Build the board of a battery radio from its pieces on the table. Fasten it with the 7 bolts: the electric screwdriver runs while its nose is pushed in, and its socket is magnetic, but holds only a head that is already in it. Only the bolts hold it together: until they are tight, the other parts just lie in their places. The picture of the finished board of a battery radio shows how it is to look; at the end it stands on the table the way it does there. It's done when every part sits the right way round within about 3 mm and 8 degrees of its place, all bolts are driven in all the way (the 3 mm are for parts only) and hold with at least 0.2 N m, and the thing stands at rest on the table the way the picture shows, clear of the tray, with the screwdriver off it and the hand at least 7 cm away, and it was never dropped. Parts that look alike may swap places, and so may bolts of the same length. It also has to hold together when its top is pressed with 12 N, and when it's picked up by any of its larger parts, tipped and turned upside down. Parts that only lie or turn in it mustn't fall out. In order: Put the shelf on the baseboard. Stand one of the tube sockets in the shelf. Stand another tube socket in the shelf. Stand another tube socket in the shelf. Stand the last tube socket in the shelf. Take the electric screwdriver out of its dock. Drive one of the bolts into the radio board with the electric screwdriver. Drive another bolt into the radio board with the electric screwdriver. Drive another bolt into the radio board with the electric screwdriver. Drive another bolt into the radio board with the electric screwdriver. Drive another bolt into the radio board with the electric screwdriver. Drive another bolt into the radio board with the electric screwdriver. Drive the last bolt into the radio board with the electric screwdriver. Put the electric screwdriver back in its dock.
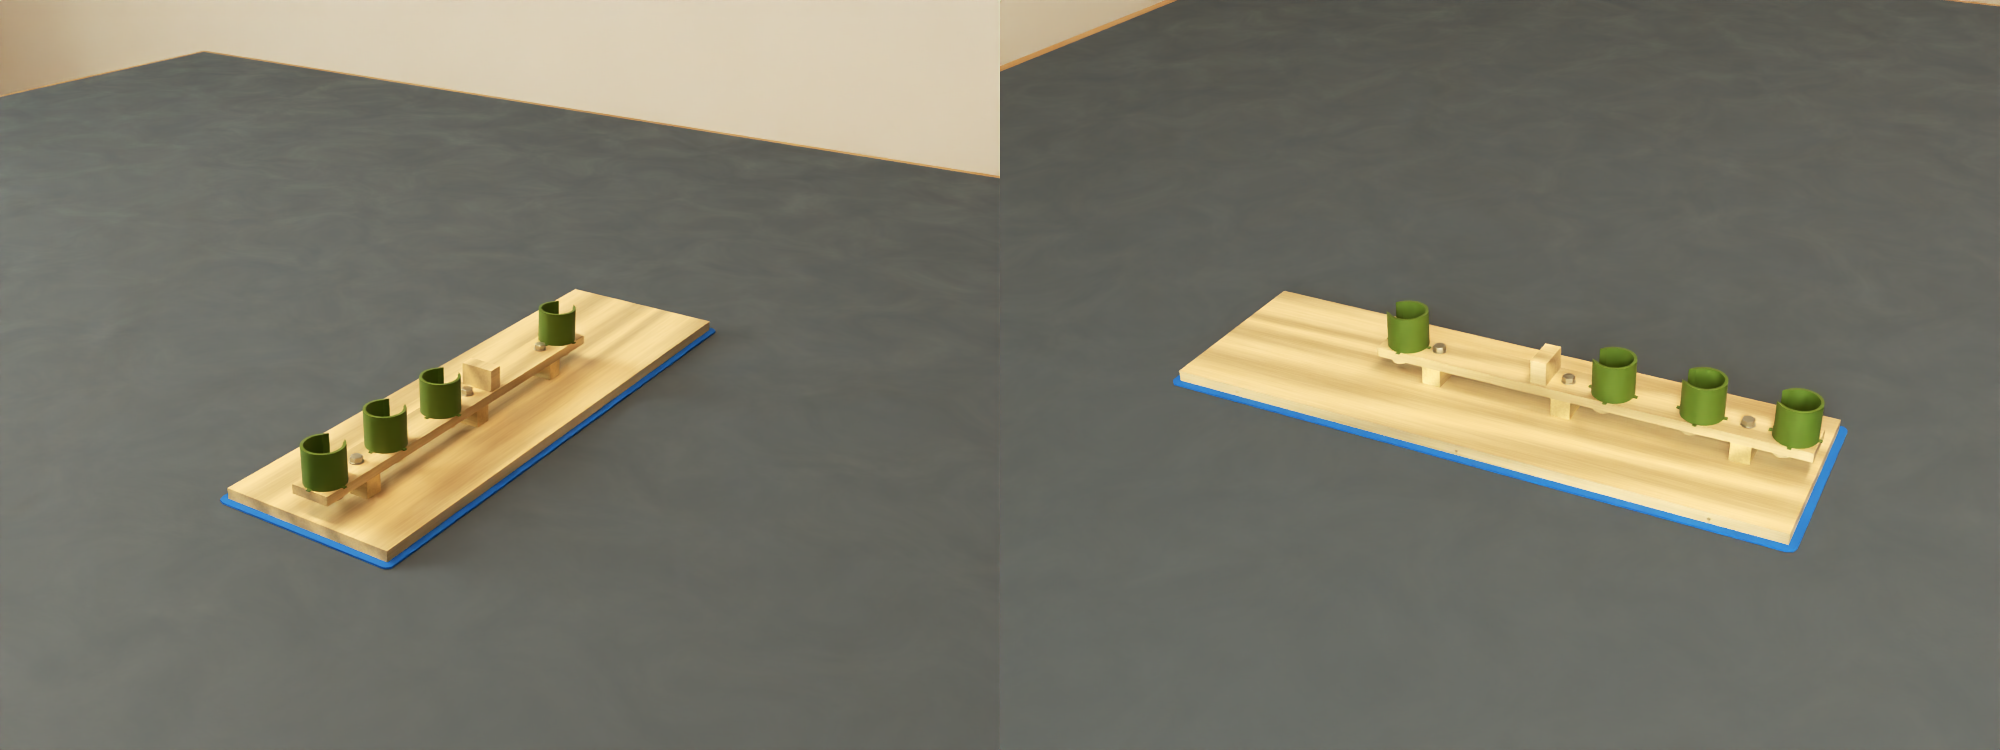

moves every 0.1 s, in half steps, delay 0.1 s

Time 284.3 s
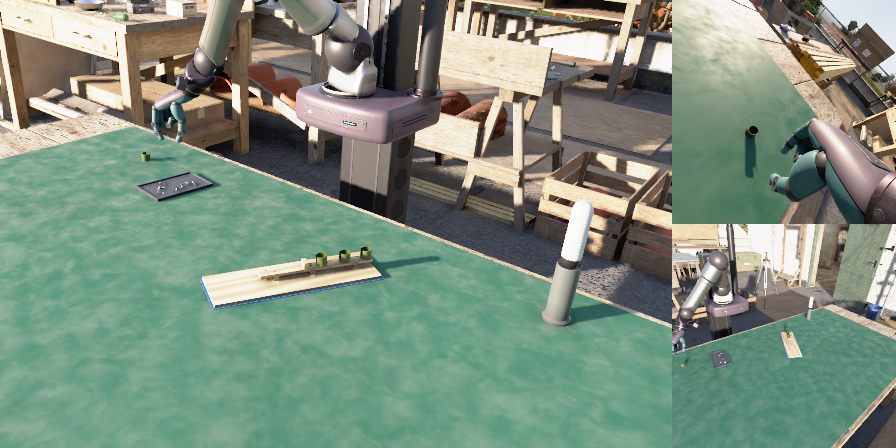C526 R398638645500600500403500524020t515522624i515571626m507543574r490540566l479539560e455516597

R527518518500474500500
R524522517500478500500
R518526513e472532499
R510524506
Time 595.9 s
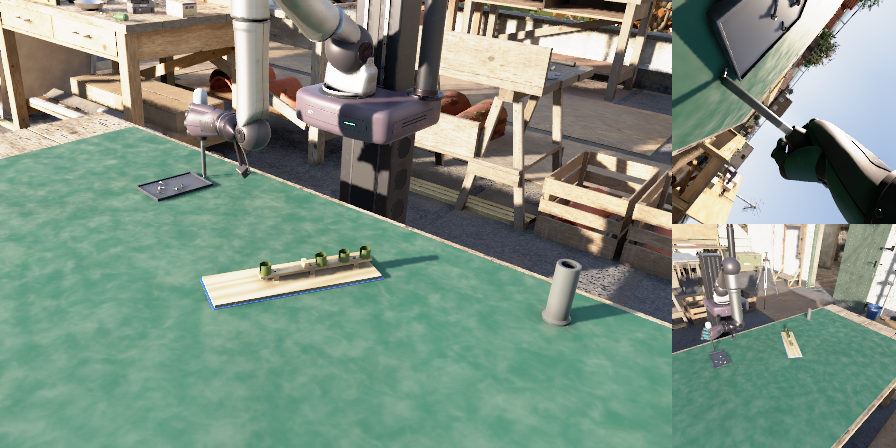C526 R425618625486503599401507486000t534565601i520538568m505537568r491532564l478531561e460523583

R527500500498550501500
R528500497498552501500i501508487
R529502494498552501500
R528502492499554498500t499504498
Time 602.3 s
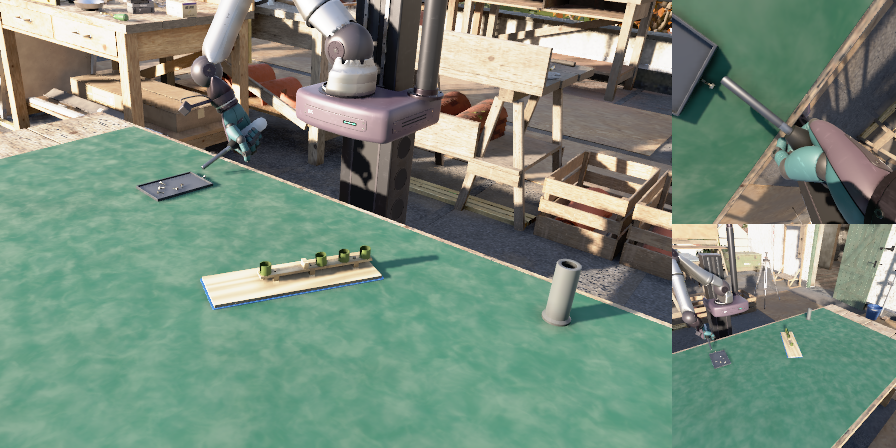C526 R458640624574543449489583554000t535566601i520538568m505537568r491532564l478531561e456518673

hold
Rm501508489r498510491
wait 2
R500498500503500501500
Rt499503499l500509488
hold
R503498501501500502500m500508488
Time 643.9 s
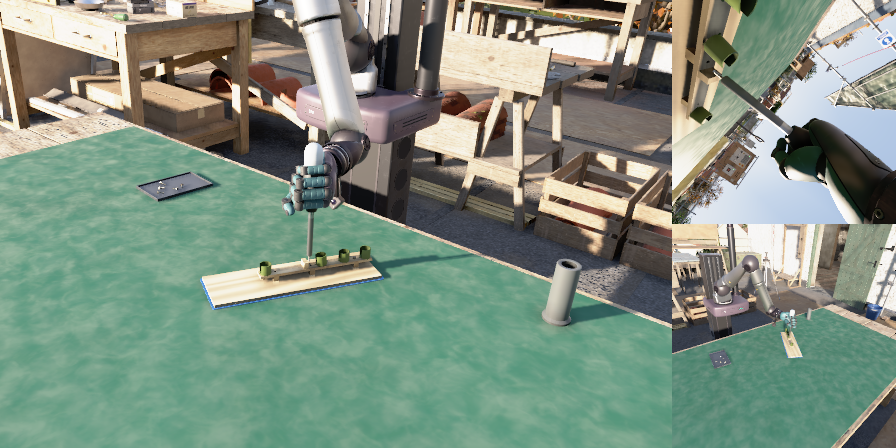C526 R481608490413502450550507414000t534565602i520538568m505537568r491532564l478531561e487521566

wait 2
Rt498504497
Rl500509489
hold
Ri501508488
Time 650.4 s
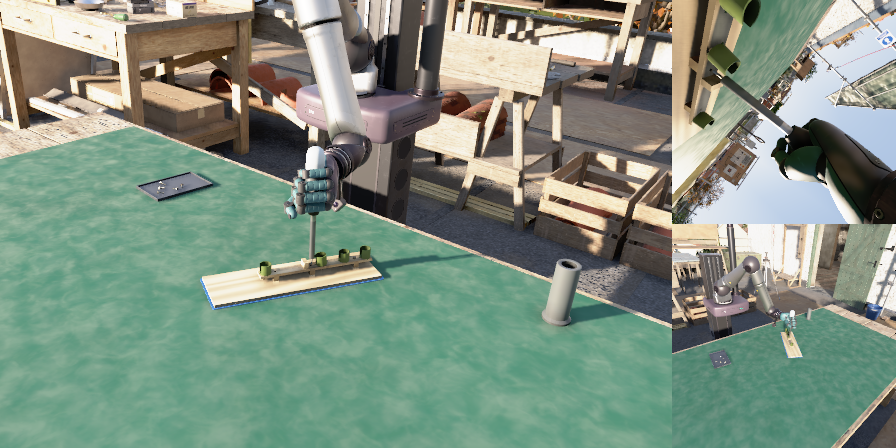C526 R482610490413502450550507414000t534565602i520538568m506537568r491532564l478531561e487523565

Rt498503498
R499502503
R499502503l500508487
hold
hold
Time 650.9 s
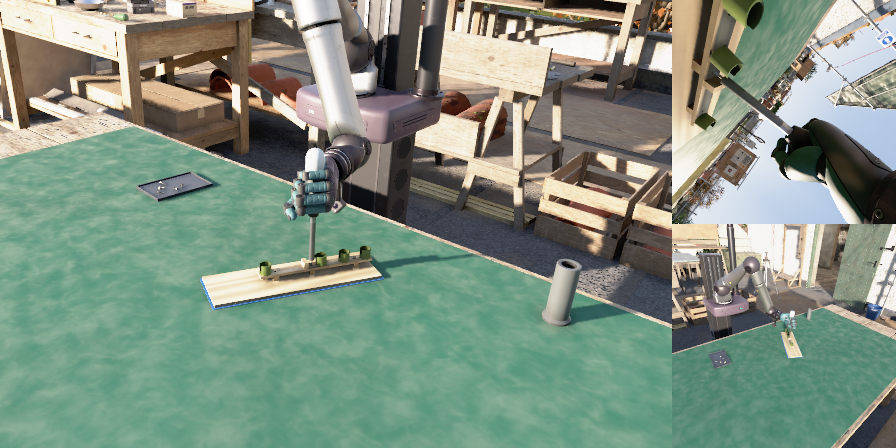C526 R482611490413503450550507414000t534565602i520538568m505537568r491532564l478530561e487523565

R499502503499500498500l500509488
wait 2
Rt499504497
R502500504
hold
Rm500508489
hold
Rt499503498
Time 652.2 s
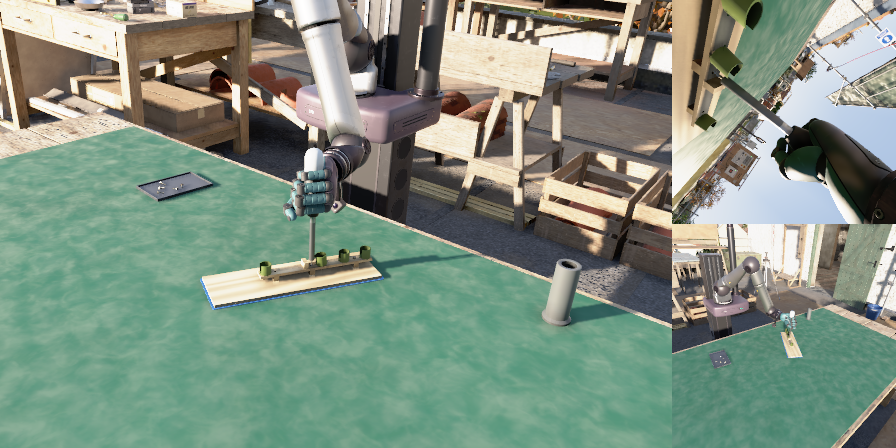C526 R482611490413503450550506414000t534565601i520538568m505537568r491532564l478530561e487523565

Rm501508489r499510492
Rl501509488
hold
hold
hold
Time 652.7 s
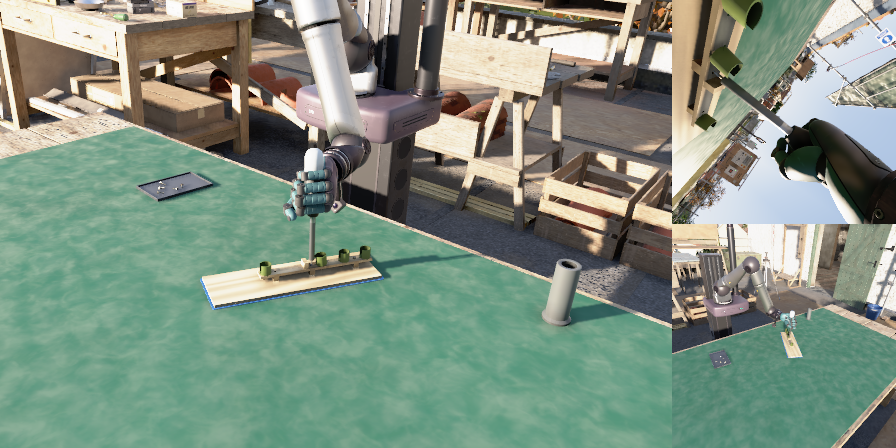C526 R482611490413503450550506414000t534565601i520538568m506537568r491532564l478530561e487523565

hold
R500496504m500508489l500509489
R500494504t499503499
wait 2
R501498502m499508489
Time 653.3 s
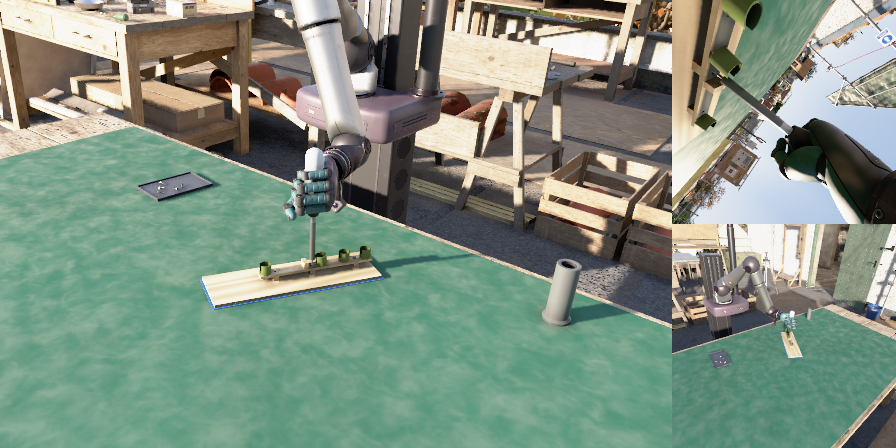C526 R482611491413503450550506414000t535565602i520538568m506537568r491532564l478531561e487523565

Rr499510491
R501502502t499504497
hold
R500502504
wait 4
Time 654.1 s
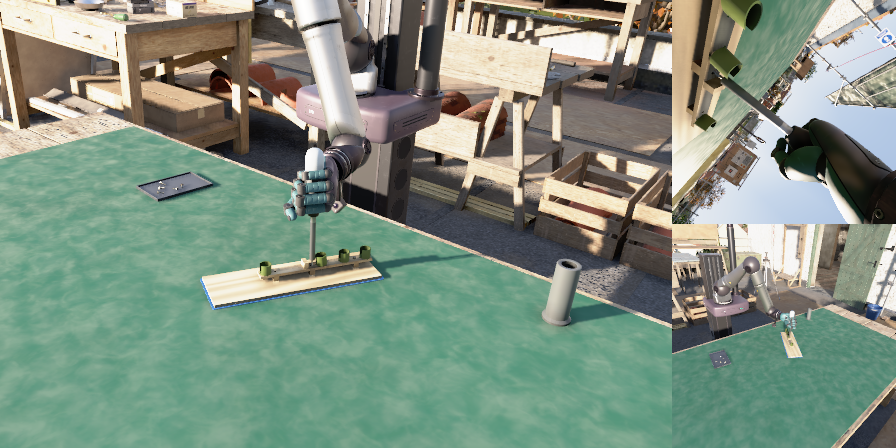C526 R482611491413503450550506414000t535565602i520538568m505537568r491532564l478531561e487523565

hold
Rm500508488
hold
hold
hold
Rt499504497
hold
hold
Rm501508488
Rl500509488
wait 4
Rm500508488
R499498503
R499496503
hold
R499494503
Rm499508488
Rt500504498
R499496503
R499500503500500500500
R499502503
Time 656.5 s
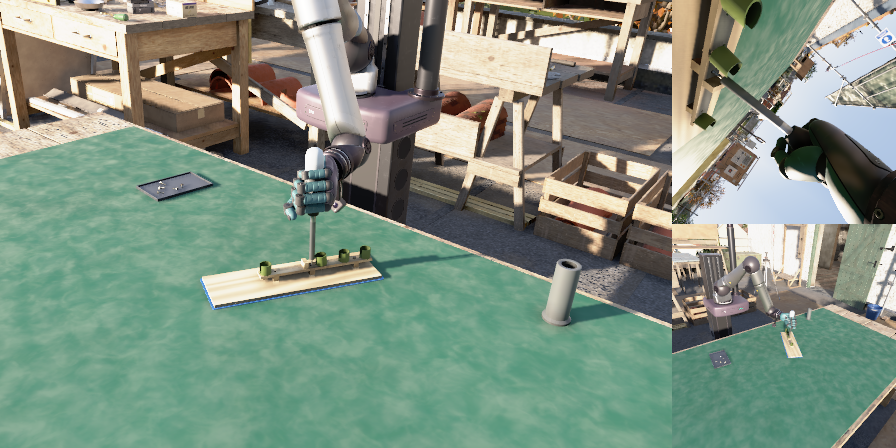C526 R482610491413503450550506414000t535565602i520538568m505537568r491532564l478531561e487523565

R499504503
Rt499504497
hold
Rm500508488
hold
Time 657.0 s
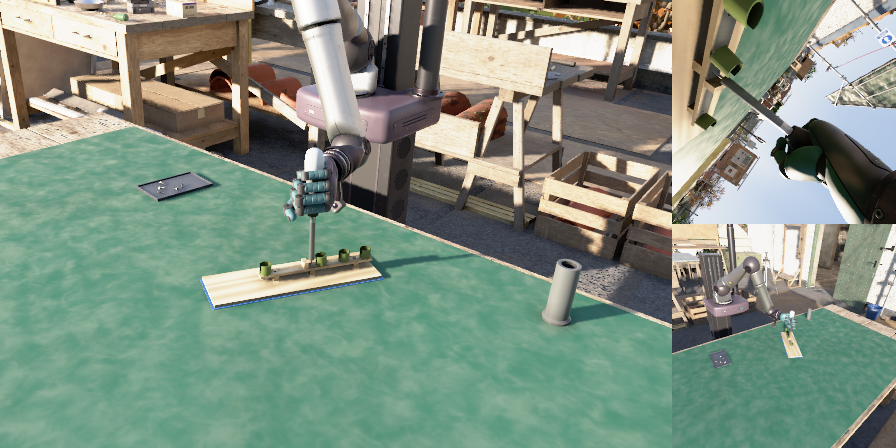C526 R482611491413503450550506414000t535566602i520538568m505537568r491532564l478531561e487523565

hold
Rt498503497
hold
hold
Rt499503498
Rt499503499r498510490
hold
hold
Rm501508488r499510491
Rl501509487
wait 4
Rm500508489r499510491l500509488
hold
R499498503
R499494503i502508489
hold
Rm499508489
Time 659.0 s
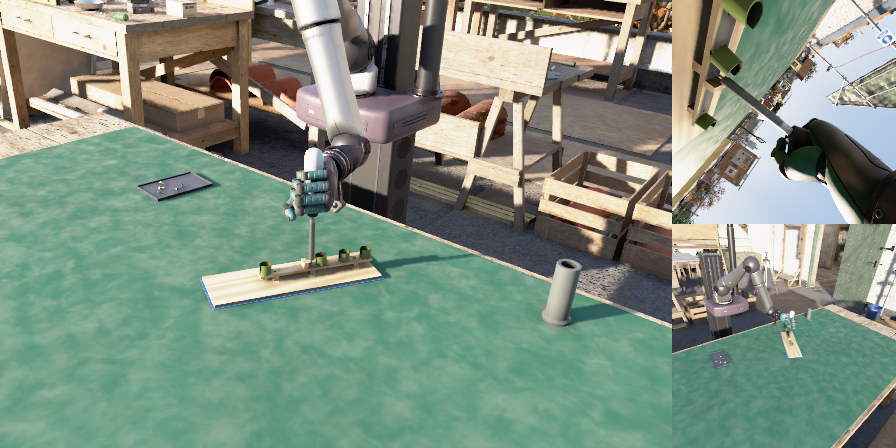C526 R482611490413503450550507414000t535565602i520538568m506537568r491532564l478531561e487523565

R500496504
R500498504
R499502503
R499504503i501508488
hold
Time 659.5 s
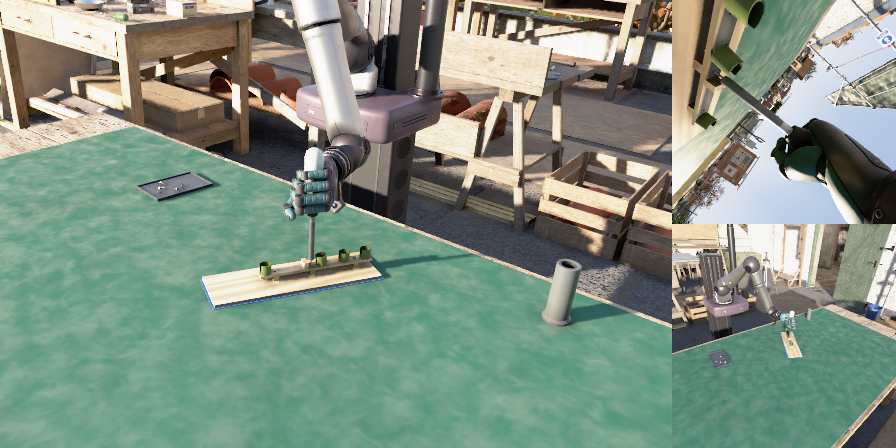C526 R482611491413503450550506414000t535565602i520538568m505537568r491532564l478531561e487523565

hold
hold
hold
Ri501508488m500508489
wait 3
Rr499511492
Rt499503499
hold
hold
Rl501509489
Rm501508489
Rt499503497
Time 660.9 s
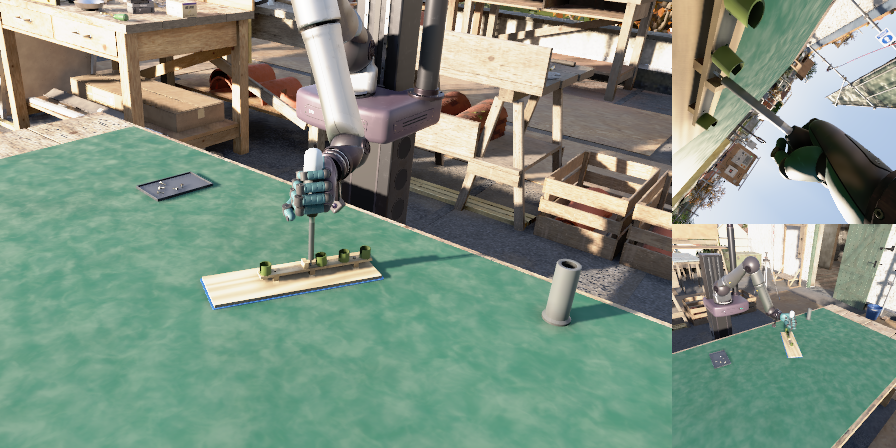C526 R481611491413503450550506414000t535565603i520538568m505537568r491532564l478531561e487523565

hold
Rl500509488
Rr499510491
Rm500508488
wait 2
R501498502
R500496500
Rm499508488
hold
Rr499510490
R499498503t498503499
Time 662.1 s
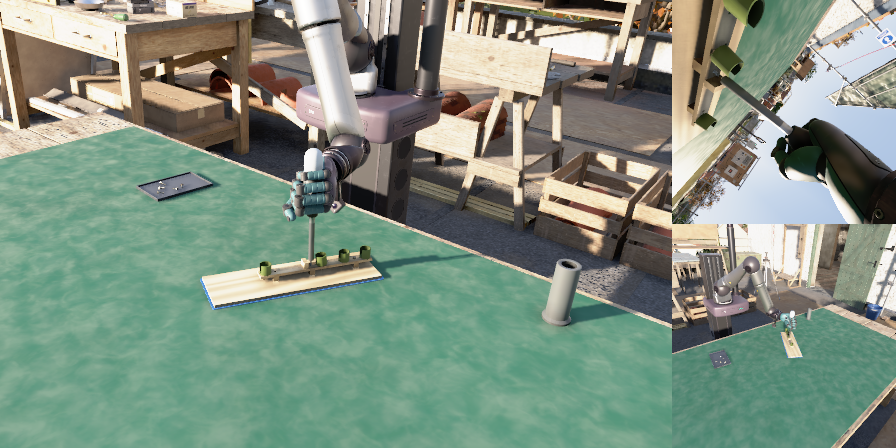C526 R482611490413503450550507414000t535565601i520538568m505537568r491532564l478531561e487523565

R500500504i500508488
R500502504
hold
Rt499503498m500508488
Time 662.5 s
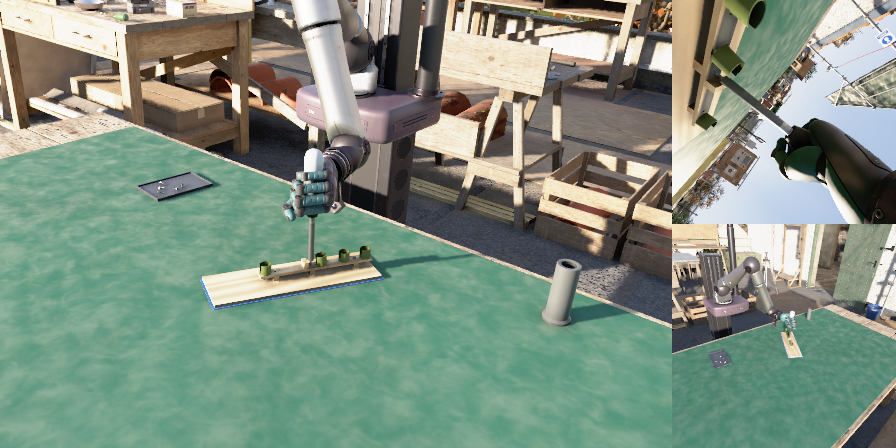C526 R482611490413503450550507414000t534565602i520538568m505537568r491532564l478531561e487523565

hold
Ri501508488
Rr499510491
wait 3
Rt499503497i502507488
hold
hold
Rt499503498
Rl499508488
hold
Rt499503499
Rl500509488
hold
hold
Ri501508488m501508488
Rl501509488
hold
R498500501m500508488
hold
R500500500
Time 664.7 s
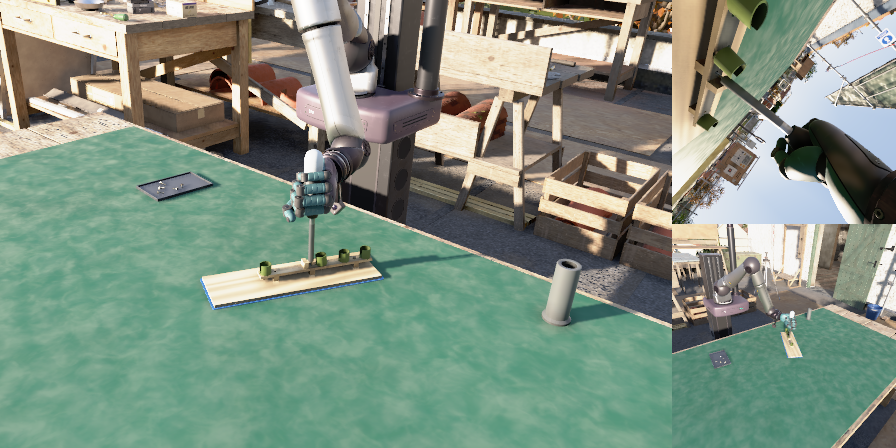C526 R482611490413503450550506413000t535565602i520538568m506537568r491532564l478531561e487524564

R501500502
R501502502
R501506502i500508487
R499508503
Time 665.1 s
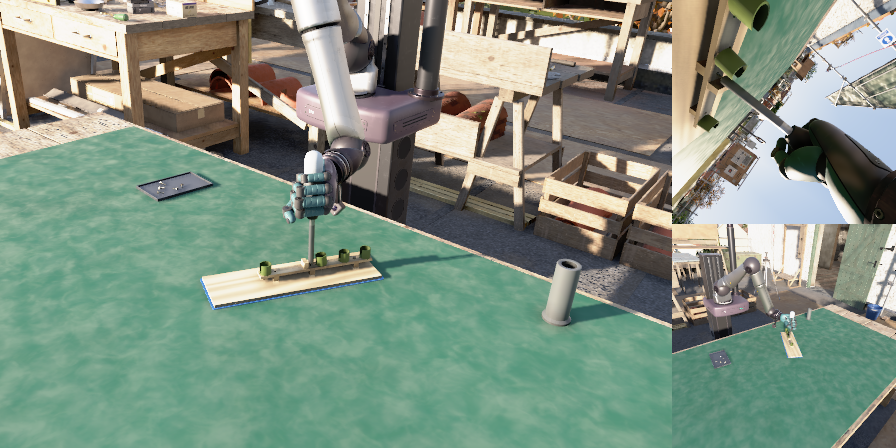C526 R482612490413503450550507414000t535565602i520538568m506537568r491532564l478531561e487524564

R499510503m499508488
R500512504
Rt499504497
R500510504
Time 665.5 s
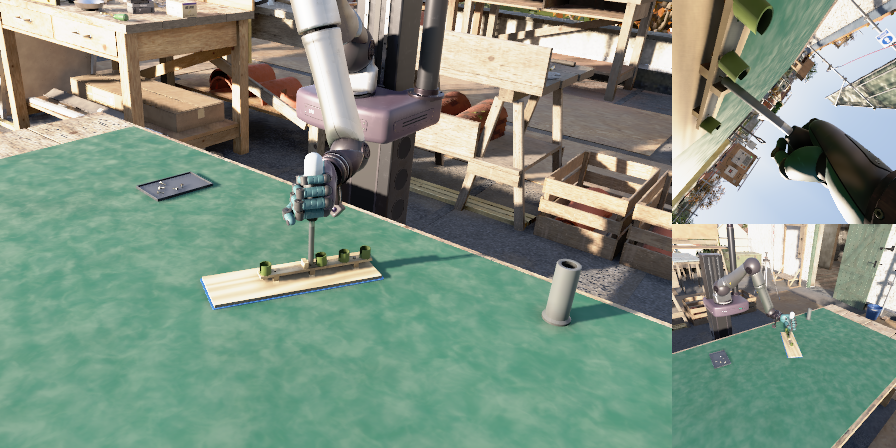C526 R482613490413503450550507414000t535565602i520538568m505537568r491532564l478531561e487525564

hold
Ri501508488
R502508504
hold
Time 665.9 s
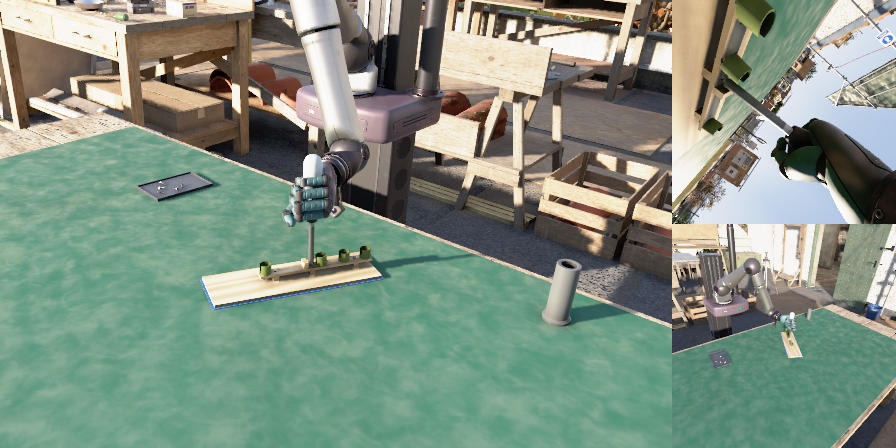C526 R481614490413504450550506414000t535566601i520538568m505537568r491532564l478531561e487525563

Rt499503498i502507487
R502506504m500508488
hold
R502506504
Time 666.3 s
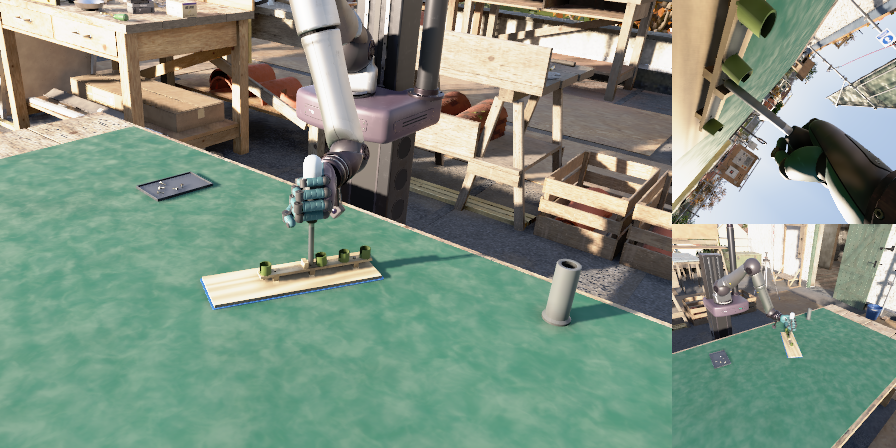C526 R481614490413504450550507414000t535565601i520538568m505537568r491532564l478531561e487525563

R502508504
Rl500508488
Ri501508488
Rm501508489
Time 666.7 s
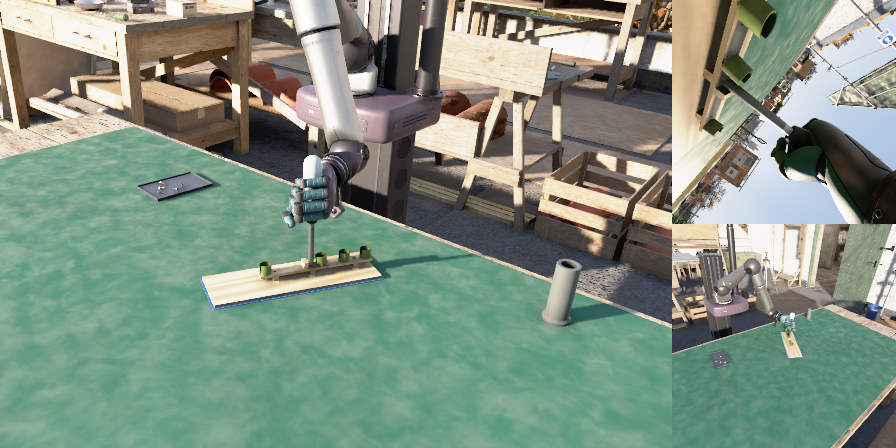C526 R481614490413504450550507414000t535565601i520538568m505537568r491532564l478531561e487525563

hold
R502508504
hold
R502508504
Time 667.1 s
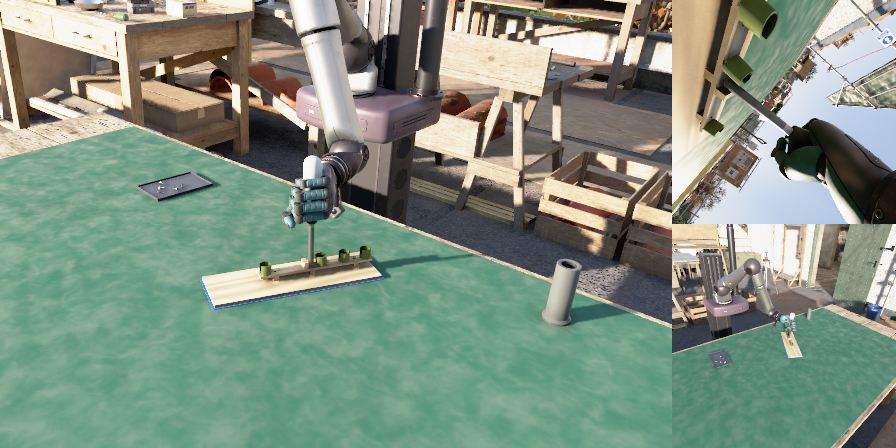C526 R481614490414504450550507414000t535565601i520538568m506537568r491532564l478531561e487526563

hold
R503508505
hold
R503510505m500508488
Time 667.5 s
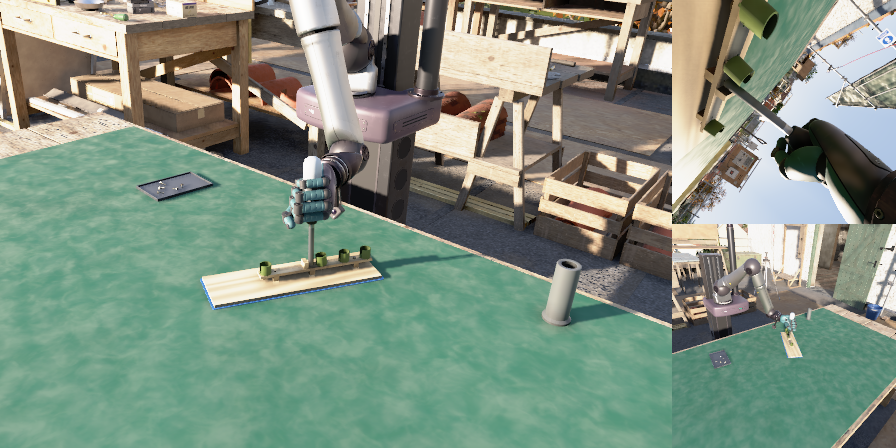C526 R481614490414504450550507414000t535565601i520538568m506537568r491532564l478531561e487526563

hold
hold
R502510504t499503499
hold
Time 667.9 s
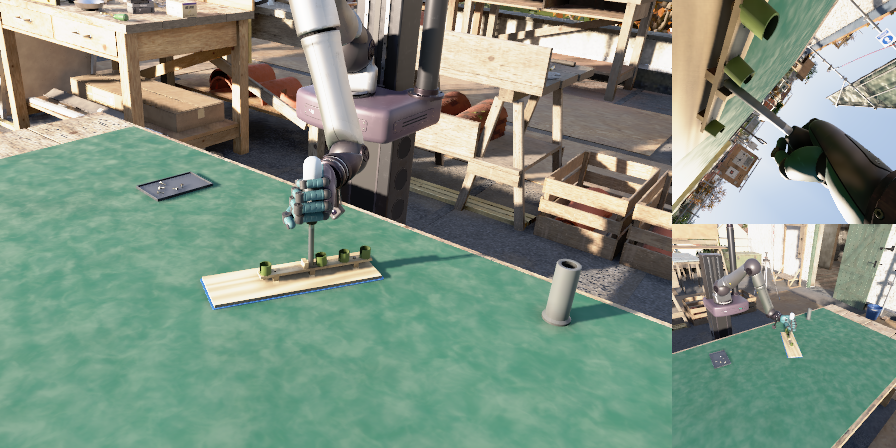C526 R481615490413504450550506414000t535565601i520538568m506537568r491532564l478531561e487526563

hold
R502510504l501509487
Rm499508489r499510492
Rt499503497
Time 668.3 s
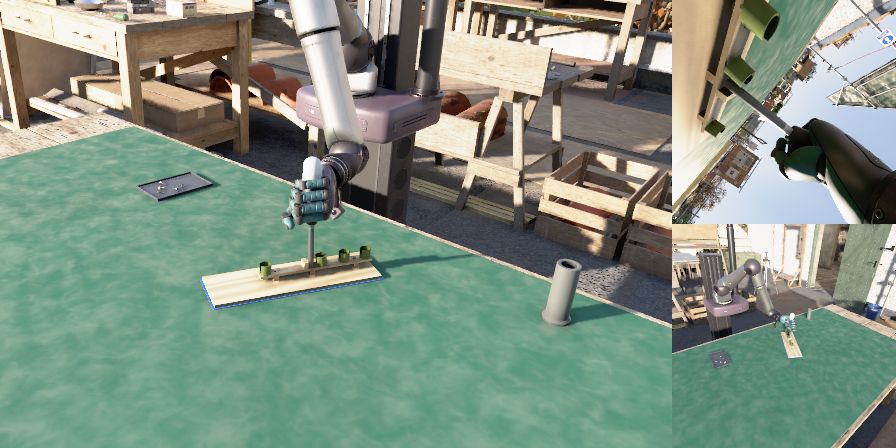C526 R481615490414504450550507414000t535565602i520538568m506537568r491532564l478531561e487526563

hold
hold
Rt499503498l501509488
hold
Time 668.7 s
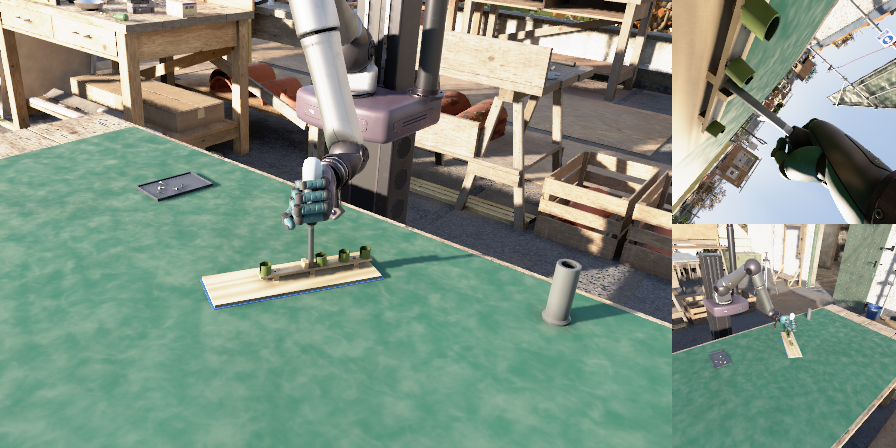C526 R481615490414504450550507414000t535565601i520538568m505537568r491532564l478531561e487526563

Rm500508489r499510491
hold
hold
hold
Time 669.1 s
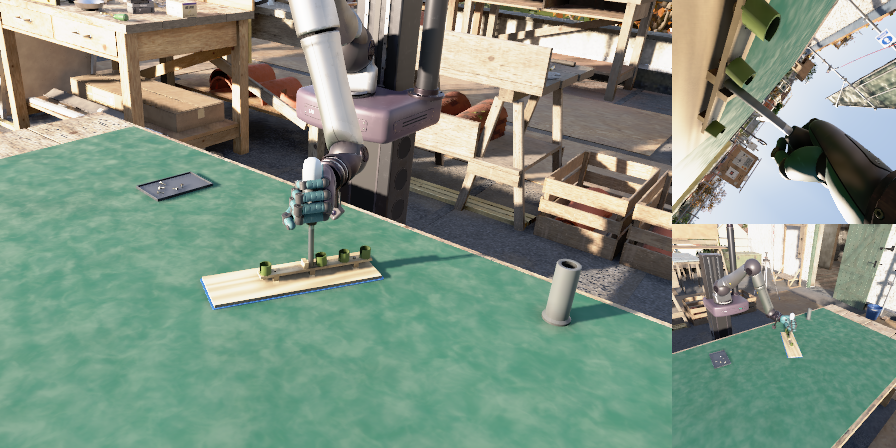C526 R481615490414504450550507414000t535565601i520538568m505537568r491532564l478531561e487526563

hold
Rm501508488
hold
Rl500508487
hold
Rt499503499m500508488
hold
R502504504
R503498505e498508496
R505496497505502506500
R510496484516502510500
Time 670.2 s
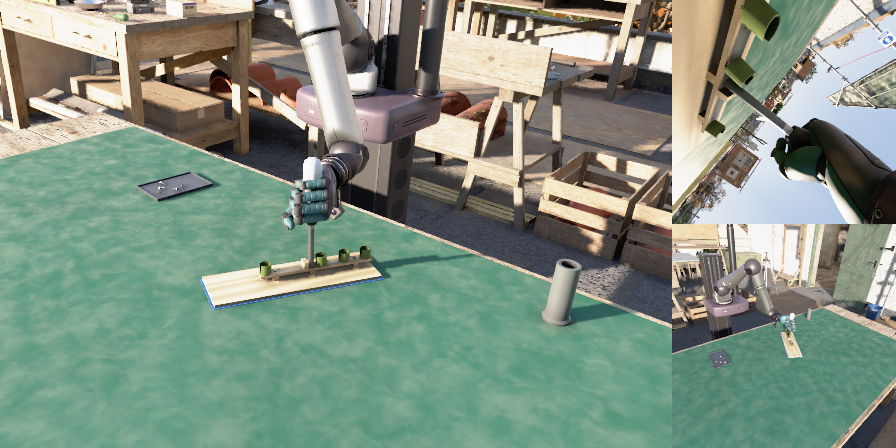C526 R481615490414504450550507414000t535565602i520538568m506537568r491532564l478531561e487526563

R516502469528502515500l501509488
R519506459539500518500
R522510455544500520500
R521514453547500521500t499504497
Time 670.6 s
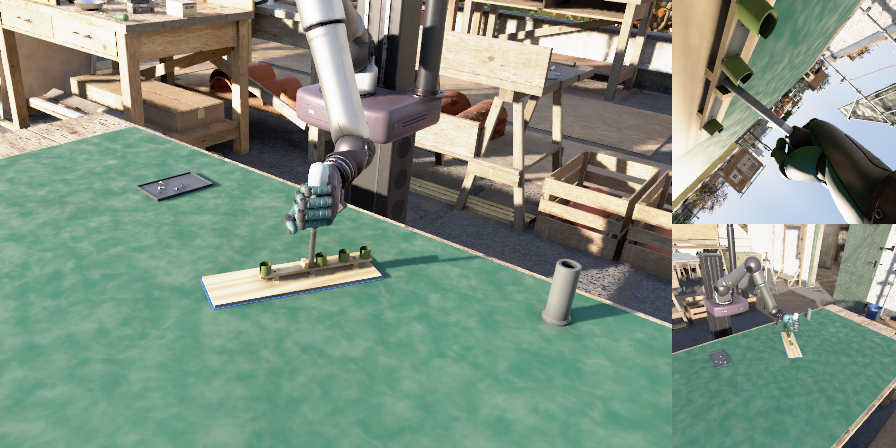C526 R483615485413506451549524416000t535565602i520538568m506537568r491532564l478531561e489523564

R520514460539500518500
R516512474527500513500
R511506486
R506498495506500503500
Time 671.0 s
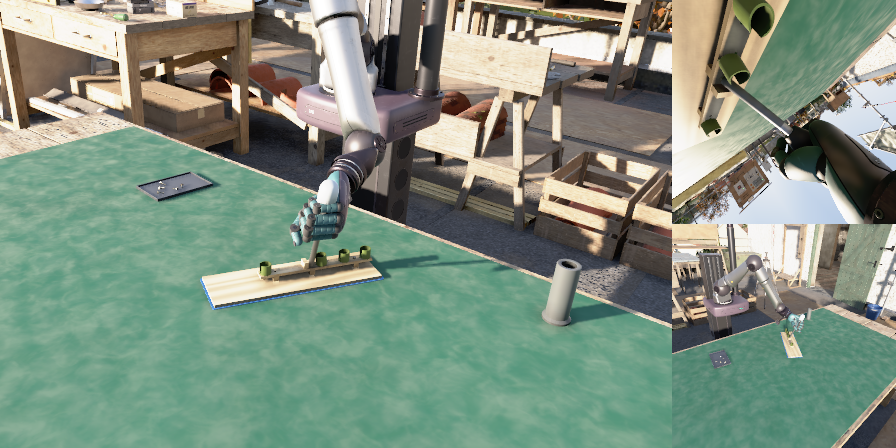C526 R486617479412508453546545423000t535565602i520538568m506537568r491532564l478531561e495522563

R504492498m499508488
R504484498
R504476495e497496506
R505470493497500499500l500509488
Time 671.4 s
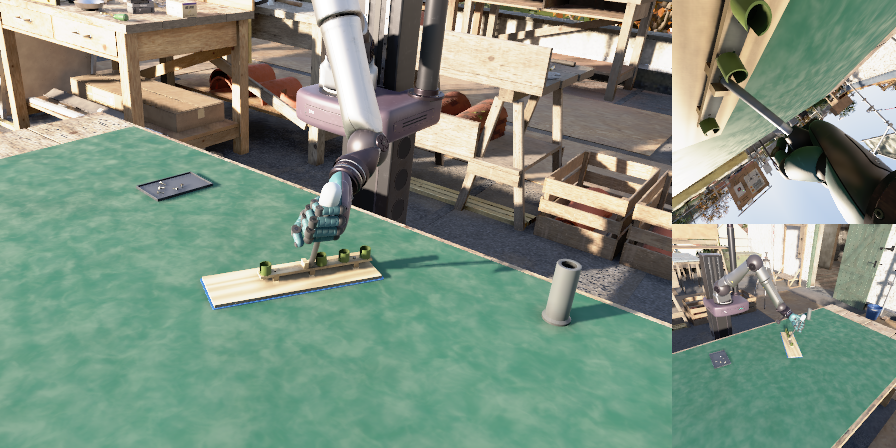C526 R487616478412508453545547424000t535565602i520538568m505537568r491532564l478531561e496521563

R504470491
R503474494m500508488
R508480498
R517486502
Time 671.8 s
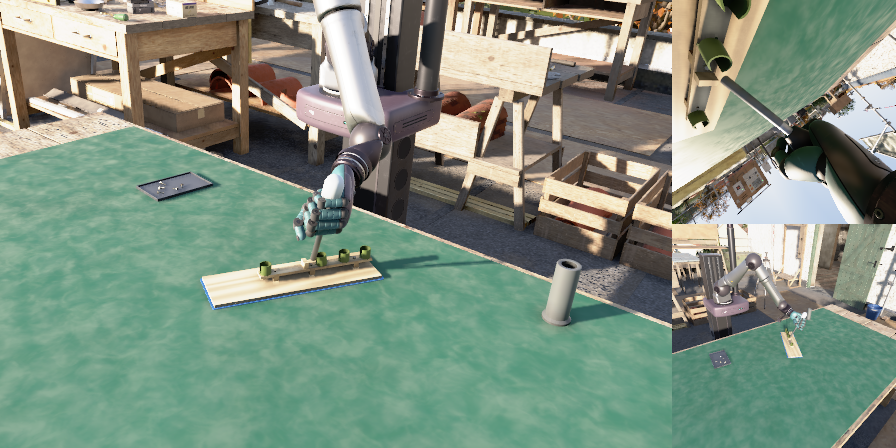C526 R487612477412507453545546424000t535565602i520538568m505537568r491532564l478531561e496520565

R527488504t499503498
R532492506
R530494505
hold
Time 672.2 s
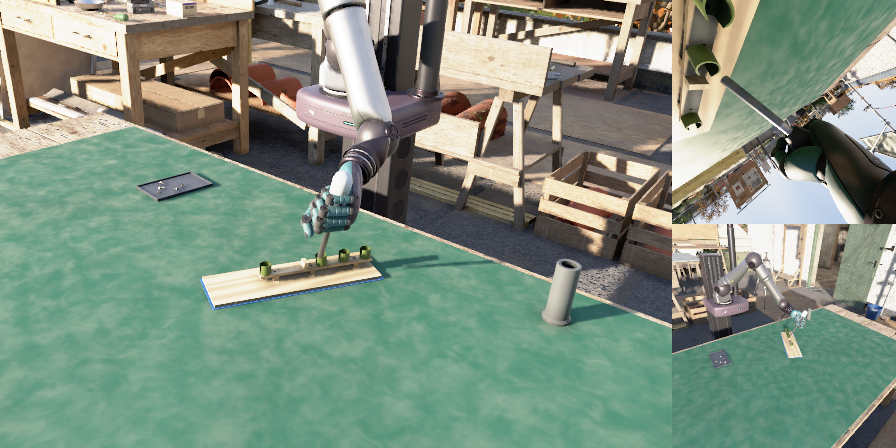C526 R491611477412507453545546424000t535565602i520538568m505537568r491532564l478531561e498519565

R509496504
hold
hold
hold
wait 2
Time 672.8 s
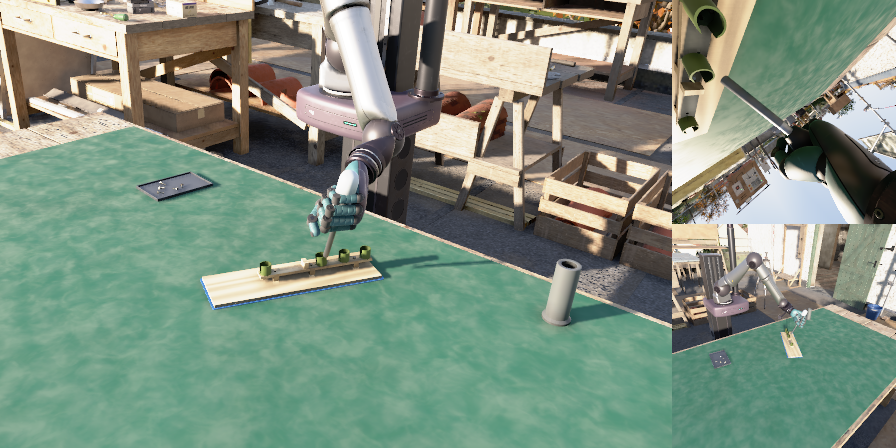C526 R493611477412507453545546424000t535565602i520538568m505537568r491532564l478531561e499519565

hold
hold
hold
hold
hold
Rr499510490
hold
hold
hold
Ri500508488r499510491
Rm501508488
hold
hold
hold
Rm500508488
Ri501507488
Rt498503498
hold
hold
hold
Rm499508488
hold
hold
Ri502507487
hold
hold
hold
Rt499503498
Ri501508488
hold
Rm500508489
hold
Rr499510492
hold
hold
hold
hold
hold
Rr499510491
hold
Rl500509489
hold
hold
hold
hold
hold
hold
Ri500508488
Rm501508488
Rl500509488
Rt500503499i501508488
hold
Rm500508488
Rt499503498
hold
hold
hold
hold
Rm499508488
hold
hold
hold
Ri502508488
hold
Rt498503497
hold
Rm500508488l501509487
hold
Ri501508488
Rt499503499
hold
hold
Rl500509488
hold
Rt499503498
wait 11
Ri500508488
hold
hold
Ri501508488r499510490
hold
R498484505
R495470512499500498500m501508488
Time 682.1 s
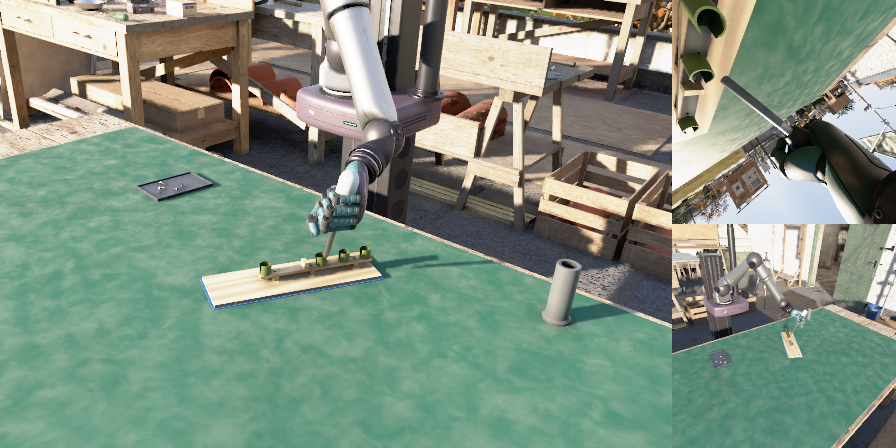C526 R493611477412507453545546424000t535565602i520538568m505537568r491532564l478531561e499519565

R477460530496502497500r499510491
R456460550495502496500
R434464572493504495500
R419470591491506496500e459456555
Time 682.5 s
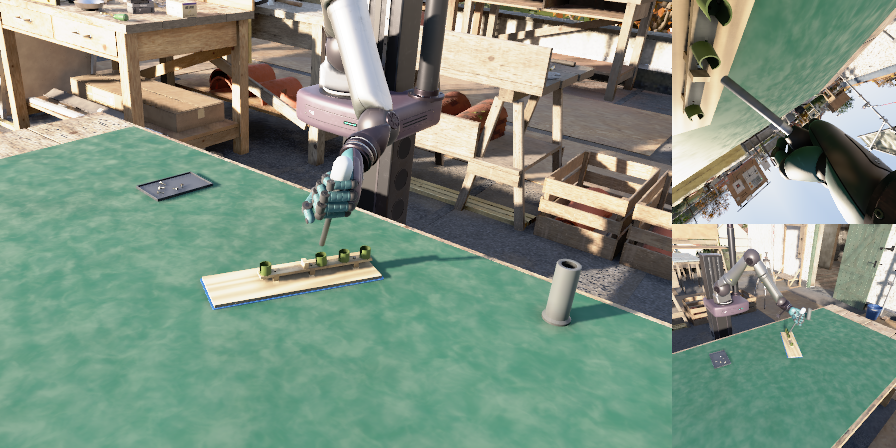C526 R489606481412507453545545423000t535565602i520538568m506537568r491532564l478531561e498514569

R407476604488506495500m500508488
R404484610488508495500
R399490610488508495500
R400494608488508495500m499508488
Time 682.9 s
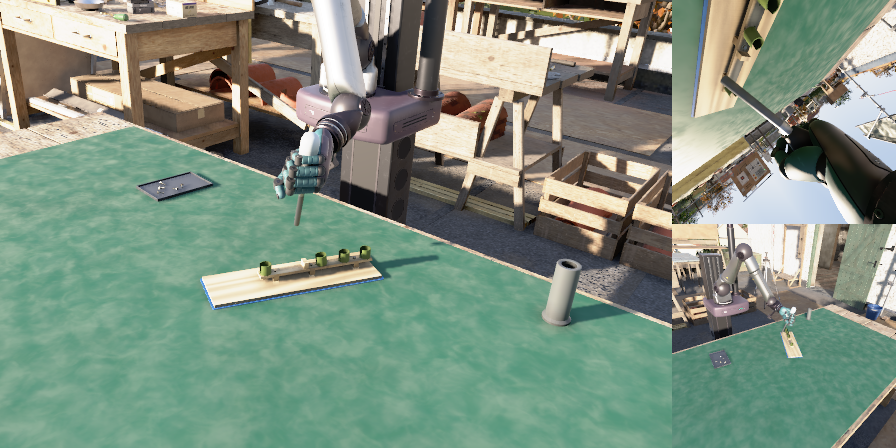C526 R476602497411507455544539419000t535565602i520538568m506537568r491532564l478531561e492508578

R399496609487506496500e450482546
R399496609487506496500i502508488
R398498611488508495500
R398500611488508495500
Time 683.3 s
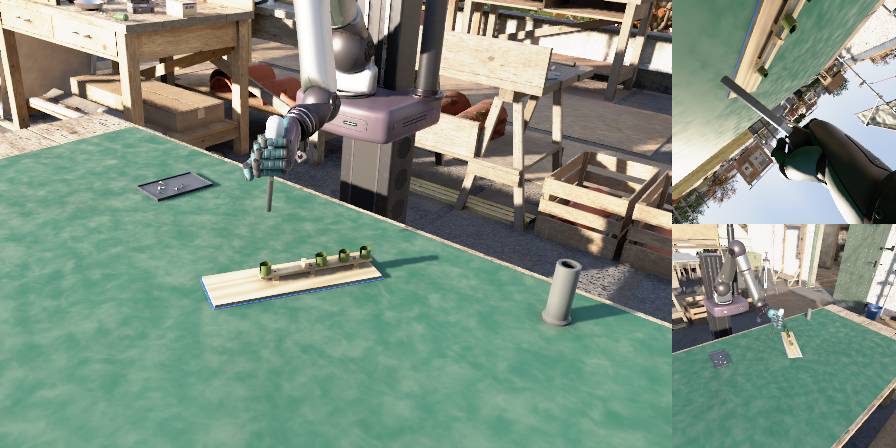C526 R460602513410505458542532415000t535565602i520538568m505537568r491532564l478531561e485504585

R399500613488508495500e443498547
R399500613487506496500
R400502615487506496500t498503498i501508488
R400504617487506496500
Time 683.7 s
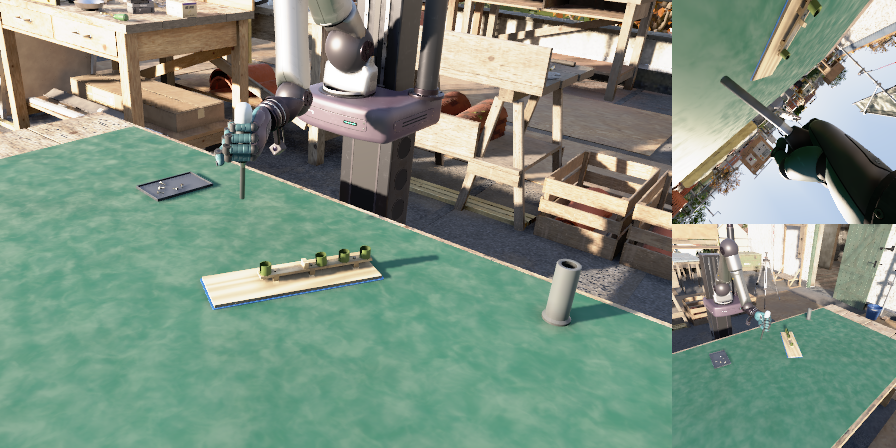C526 R444602530408505461539526412000t535565602i520538568m505537568r491532564l478531561e477503592

R402508616488508495500
R404510615488508495500
R406514614488508495500e432526551
R406516614487506497500m500508489
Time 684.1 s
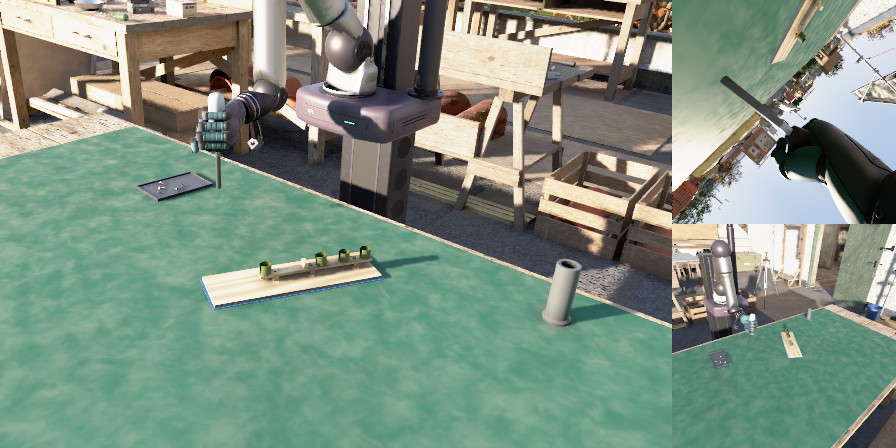C526 R429603548407504464536519409000t535565602i520538568m505537568r491532564l478531561e467505599

R407518611487506497500
R407520609487506497500
R415524602489506497500
R422526594489506497500
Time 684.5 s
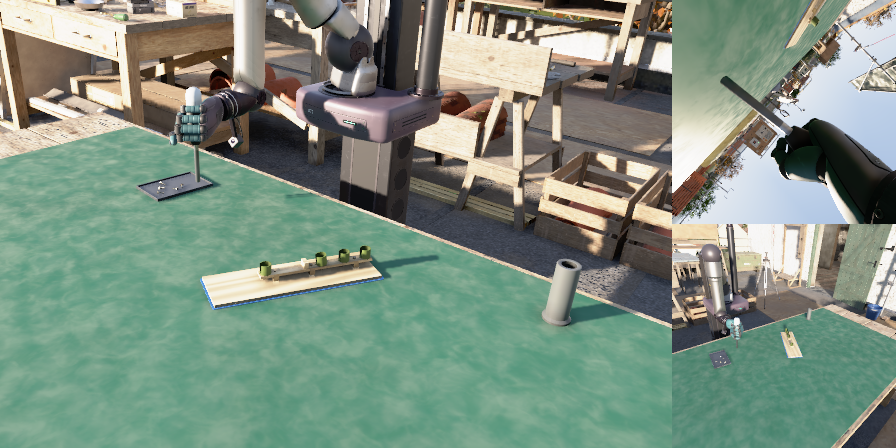C526 R415606565406502466534512407000t535565602i520538568m505537568r491532564l478531561e456509607

R435526579
R445526564493504499500i501508488
R463528546
R479528529
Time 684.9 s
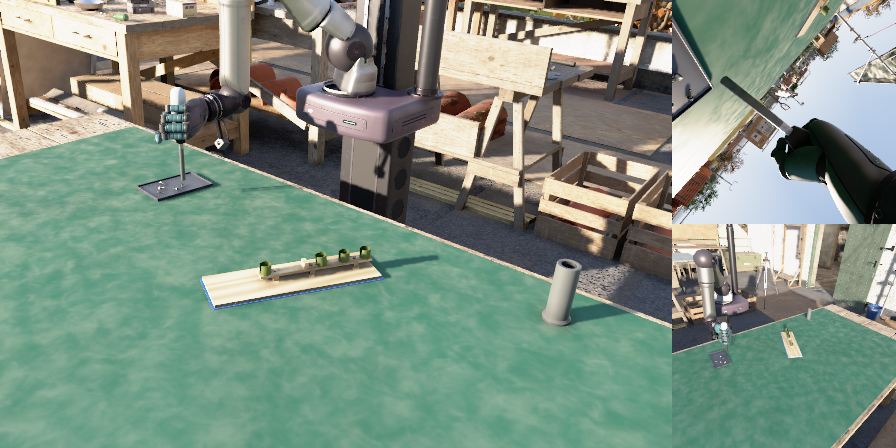C526 R404610577405502468532507405000t535565602i520538568m505537568r491532564l478531561e448515613

R489522514499502498500t499503499r498510492
Re488514508
Rl500509488
Rt499503498
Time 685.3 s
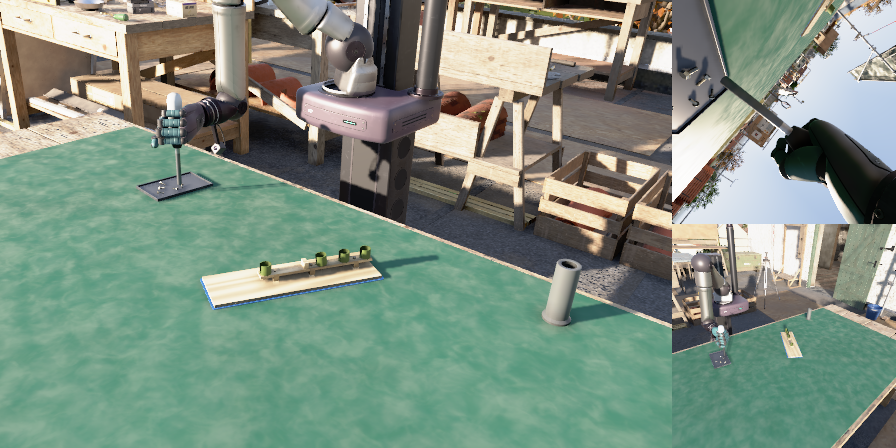C526 R402614579405502469531507405000t535565602i520538568m505537568r490532564l478531561e444520614

hold
R503498501r499510492
hold
hold
Rm501508489
hold
Rr499510491
hold
hold
Rt499503497m500508489
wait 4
Rt499503499m499508489
hold
Rr500510492
hold
Rt499503498
hold
hold
Rr499510491
hold
Rm500508489
hold
hold
hold
Rr498510492
R499500503
R492502506
R487508509
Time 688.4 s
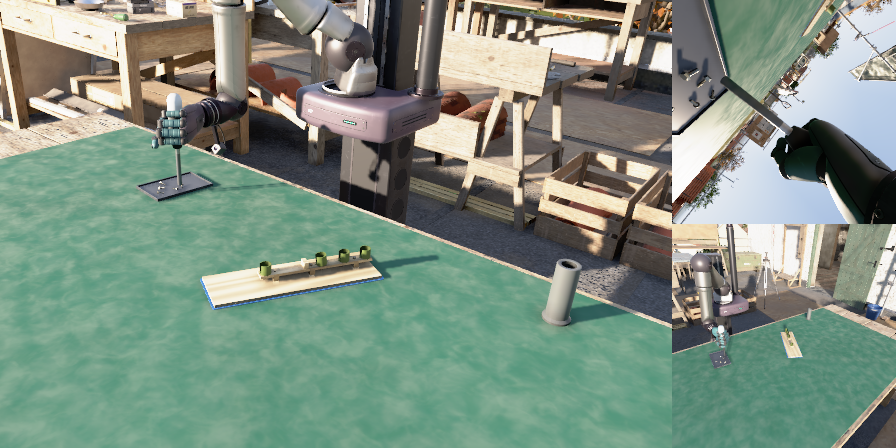C526 R402614579405502469531507405000t535565602i520538568m505537568r491532564l478531561e443520615

R487510509
R494512505
R499508503499500498500m501508489l500509489
R501506502
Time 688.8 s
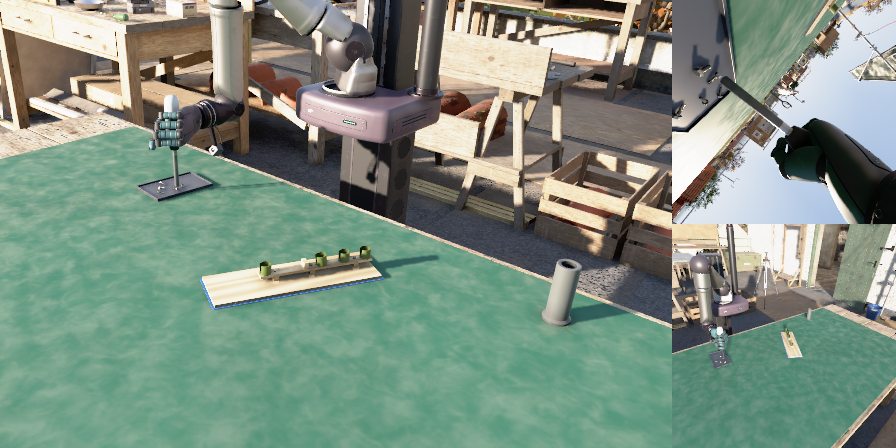C526 R400616580405502469531507405000t535565602i520538568m505537568r491532564l478531561e442522616

R501504502r499510491
hold
R497502504500498500500
R493500508500496500500
